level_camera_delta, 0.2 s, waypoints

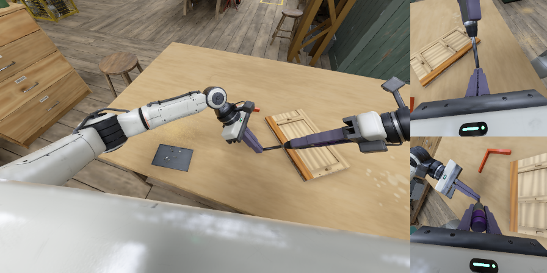R 279 375 220, -55 79 25, 83 54 14, 29. L 196 478 259, 66 70 -28, -40 0 -92, 1. Base. Camera 549, 0 84 55, 100 0 0

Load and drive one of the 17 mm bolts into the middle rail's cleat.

R499500500487518507471 L501498500501500501499 B500500500
